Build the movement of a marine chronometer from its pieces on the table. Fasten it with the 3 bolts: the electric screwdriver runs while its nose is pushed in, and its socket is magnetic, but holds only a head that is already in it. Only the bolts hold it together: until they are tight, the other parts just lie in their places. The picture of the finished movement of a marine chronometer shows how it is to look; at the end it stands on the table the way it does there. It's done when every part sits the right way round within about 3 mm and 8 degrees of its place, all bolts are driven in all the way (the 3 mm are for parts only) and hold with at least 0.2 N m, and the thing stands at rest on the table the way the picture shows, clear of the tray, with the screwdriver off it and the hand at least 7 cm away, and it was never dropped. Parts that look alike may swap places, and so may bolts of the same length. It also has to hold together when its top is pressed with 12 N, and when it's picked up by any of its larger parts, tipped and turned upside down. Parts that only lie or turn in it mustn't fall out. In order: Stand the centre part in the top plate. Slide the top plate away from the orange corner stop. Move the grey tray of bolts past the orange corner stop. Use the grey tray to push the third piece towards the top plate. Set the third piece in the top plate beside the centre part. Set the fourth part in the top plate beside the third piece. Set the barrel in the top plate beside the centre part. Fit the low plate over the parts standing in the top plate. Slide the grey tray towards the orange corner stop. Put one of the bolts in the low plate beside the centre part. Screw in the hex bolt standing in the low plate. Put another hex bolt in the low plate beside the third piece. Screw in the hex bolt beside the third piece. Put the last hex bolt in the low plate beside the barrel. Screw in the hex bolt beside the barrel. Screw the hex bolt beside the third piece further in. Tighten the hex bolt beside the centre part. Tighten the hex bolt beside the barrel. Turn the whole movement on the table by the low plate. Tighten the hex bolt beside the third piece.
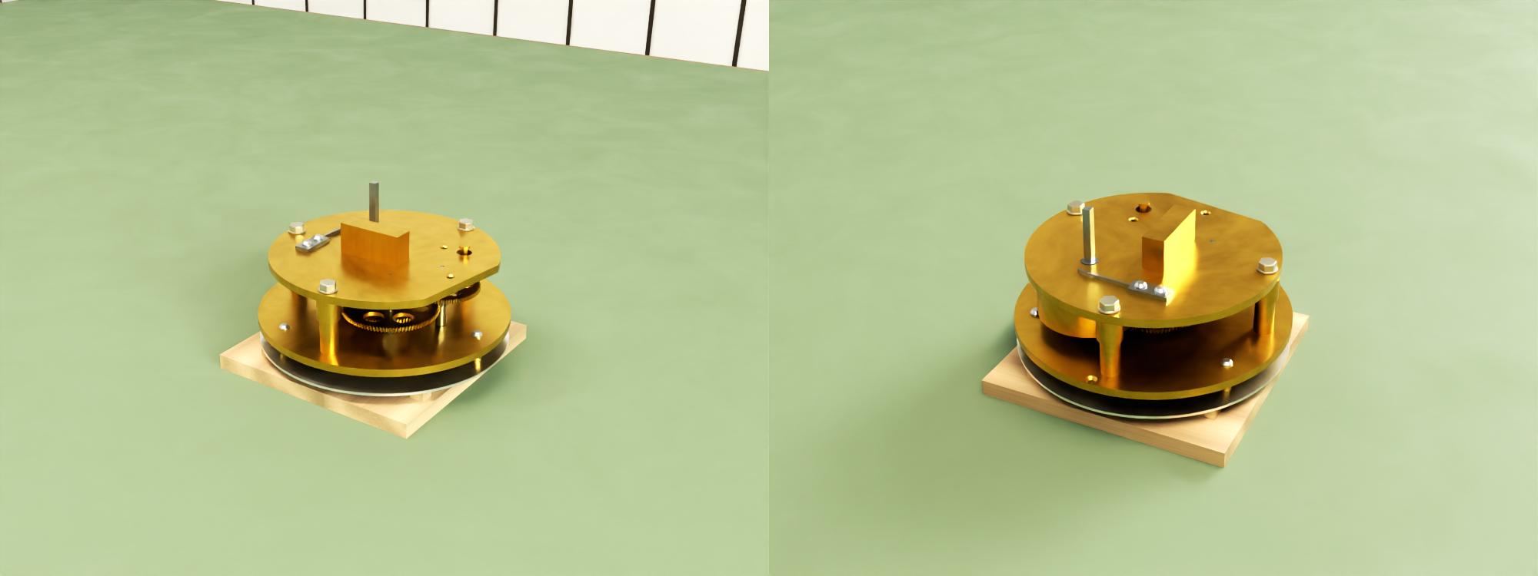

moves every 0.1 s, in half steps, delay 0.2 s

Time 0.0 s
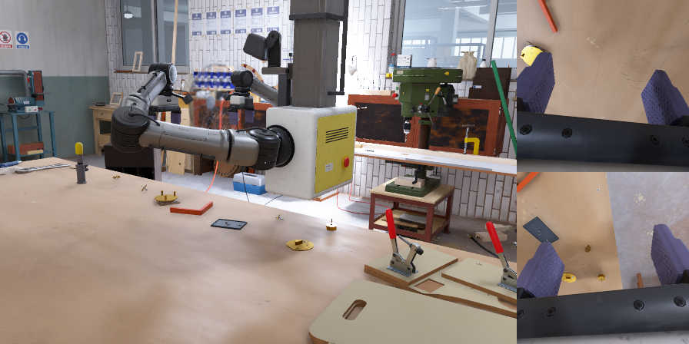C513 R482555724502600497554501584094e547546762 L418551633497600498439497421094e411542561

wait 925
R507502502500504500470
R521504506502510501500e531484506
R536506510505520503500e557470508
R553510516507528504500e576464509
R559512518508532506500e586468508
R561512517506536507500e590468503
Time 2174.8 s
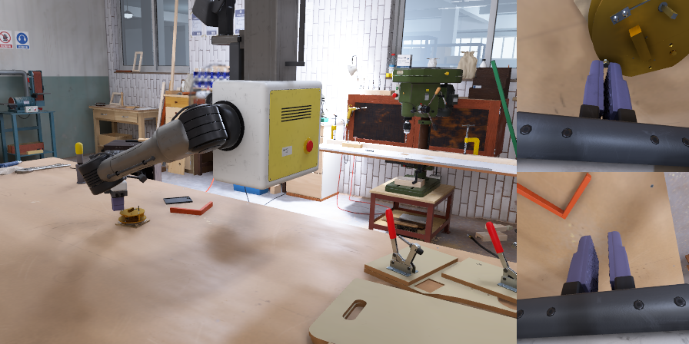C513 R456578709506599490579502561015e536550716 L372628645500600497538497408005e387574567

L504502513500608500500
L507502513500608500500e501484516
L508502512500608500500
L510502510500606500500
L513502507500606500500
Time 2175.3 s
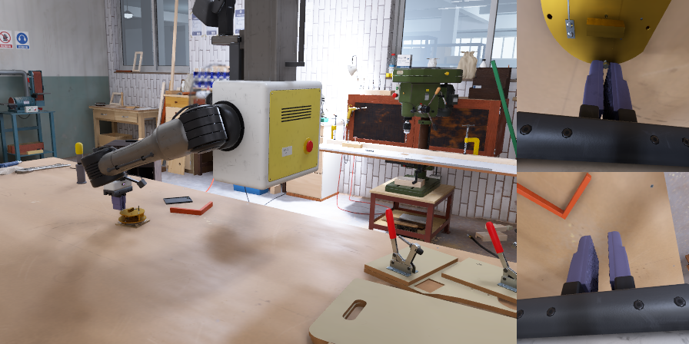C513 R456578709506599490579502561015e536550716 L370628650497600498453497412005e388570571

L514502506500606500500
L514502503500608500500e497488503
L513502502501608499500
L514502498501608499500
L513502496500604500500
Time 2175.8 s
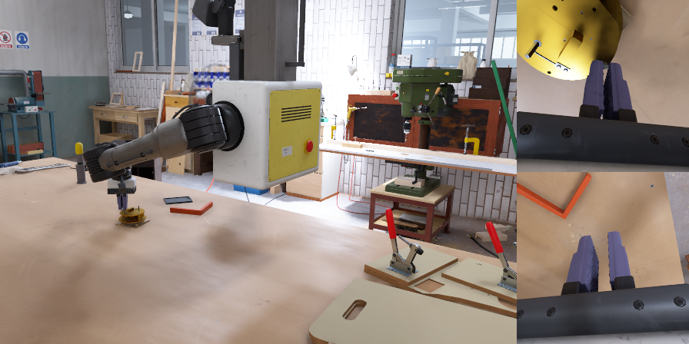C513 R456578709506599490579502561015e536550716 L374628655496600500400496499005e388568574

L511500495500590500500
L509500495501568499514e493490493
L506500497501540499505
L503498500
L501496501
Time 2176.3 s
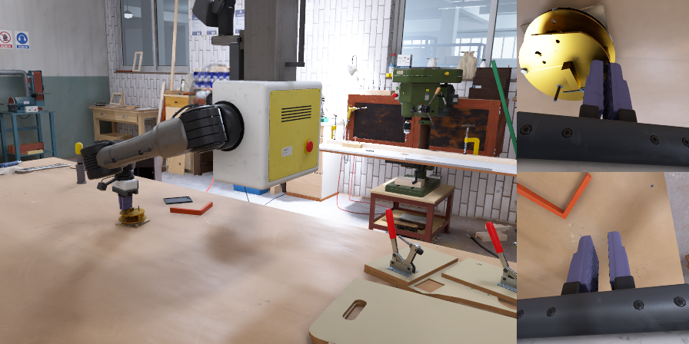C513 R456578709506599490579502561015e536550716 L379628655498600502430497571005e386566572

L500492500
hold
hold
hold
hold
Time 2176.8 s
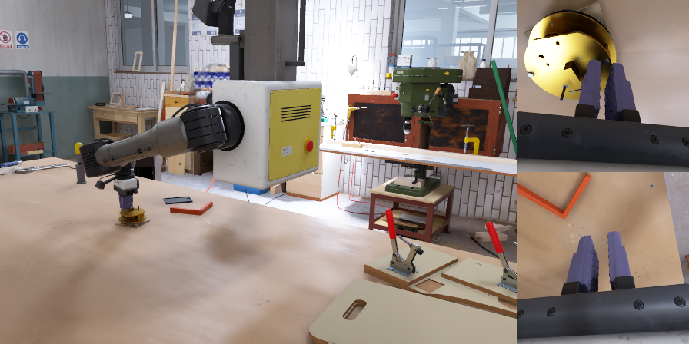C513 R456578709506599490579502561015e536550716 L380627655499600503439497579010e386565572

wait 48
L500500500500498500500
L499500501500480500500
L497500503500458500500
L494500505500430500500
L490500507500406500500
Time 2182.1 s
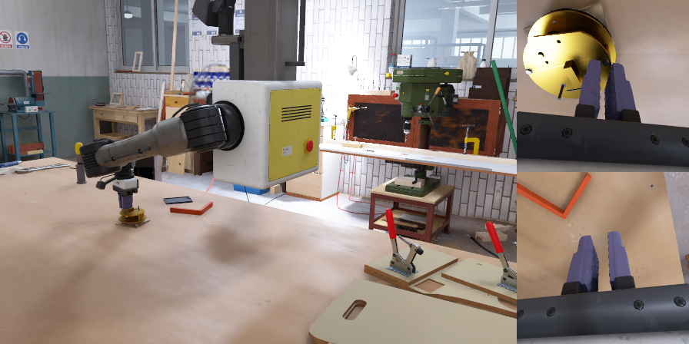C513 R456578709506599490579502561015e536550716 L379627654499600503434497575010e386565572

L486500505500396500500e503504506
L486500502500394500500
L484500498499392501500
L487500495500392500500
L489502494500394500500
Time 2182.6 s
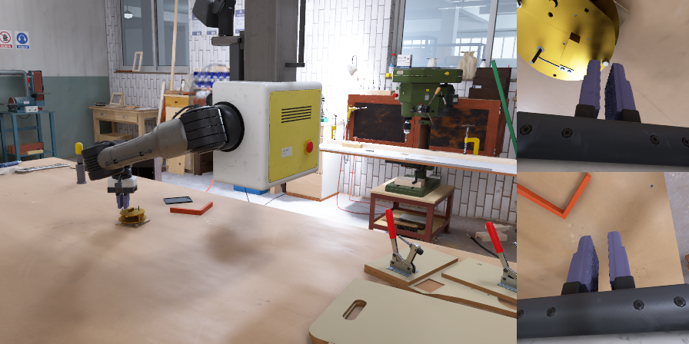C513 R456578709506599490579502561015e536551716 L374627655497600501400497493010e387567573

L489500491500394500500e499506493
L489498491500394500500
L490498490500392500500
L495500486500392500500
L499500484500394500500e496510484
